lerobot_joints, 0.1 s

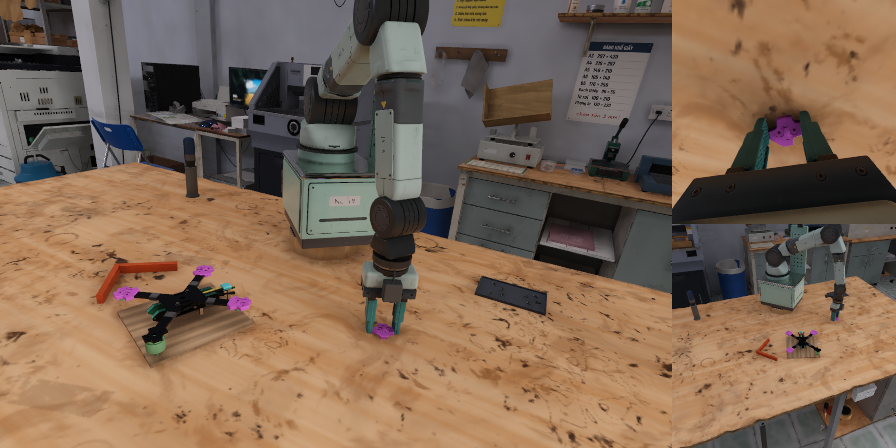R joints -89 57 3 113 -15 10 30, -9 390 772, 0 0 -100, -97 26 0, 41. Camera 286 953 1220, -29 -88 -37, -96 29 7
{"j1.pos": -88.8, "j2.pos": 57.0, "j3.pos": 3.0, "j4.pos": 113.1, "j5.pos": -15.1, "j6.pos": 10.3, "j7.pos": 30.2, "grip.pos": 43}

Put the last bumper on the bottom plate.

{"j1.pos": -88.7, "j2.pos": 56.4, "j3.pos": 3.2, "j4.pos": 113.3, "j5.pos": -15.1, "j6.pos": 10.7, "j7.pos": 30.2, "grip.pos": 33}
